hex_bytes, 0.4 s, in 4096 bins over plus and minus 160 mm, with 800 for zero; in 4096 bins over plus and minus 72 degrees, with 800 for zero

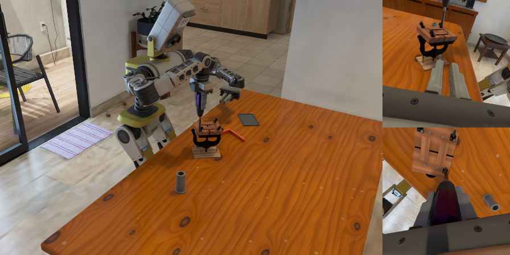R 65 710 1539, 1 100 1, 57 0 -82, 33. L 196 815 1825, -48 18 -86, -87 2 49, 12. Base. Camera 993, 2 47 88, 100 -3 0

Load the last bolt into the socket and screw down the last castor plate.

7FF7FD867800800800CC6800800800800800800E3B800800800
